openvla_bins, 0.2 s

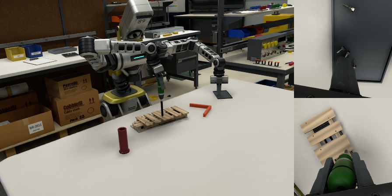R 76 -61 1396, 32 87 37, 25 30 -92, 31. L 475 -27 1804, 5 97 23, 98 0 -20, 0. Base. Camera 1398, -7 -94 -34

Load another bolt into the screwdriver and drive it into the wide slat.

127 129 127 128 128 128 49 128 128 128 128 128 128 0 128 128 128
